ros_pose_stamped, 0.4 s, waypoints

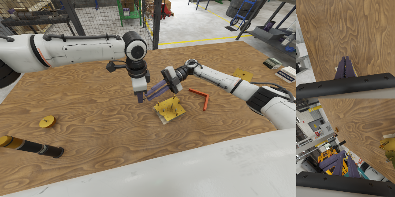R 434 -78 162, -30 91 -30, -49 -42 -76, 17. L 429 -38 154, 0 -1 -100, 100 0 0, 3. Base. Head -12 54. Camera 142 -15 555, 58 -12 -81, -21 -98 0
right_pose: {position: {x: 0.4340, y: -0.0784, z: 0.1619}, orientation: {x: -0.795, y: 0.127, z: 0.276, w: 0.525}}
right_gripper: {position: 0.0167}
left_pose: {position: {x: 0.4292, y: -0.0377, z: 0.1536}, orientation: {x: 0.707, y: 0.707, z: -0.002, w: 0.004}}
left_gripper: {position: 0.0033}
base: {forward: 0.0000, left: 0.0000, turn_left: 0.000}
head: {pan: -0.208, tilt: 0.941}

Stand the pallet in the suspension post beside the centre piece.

right_pose: {position: {x: 0.4327, y: -0.0763, z: 0.1610}, orientation: {x: -0.795, y: 0.128, z: 0.275, w: 0.525}}
right_gripper: {position: 0.0000}
left_pose: {position: {x: 0.4292, y: -0.0377, z: 0.1536}, orientation: {x: 0.707, y: 0.707, z: -0.003, w: 0.004}}
left_gripper: {position: 0.0002}
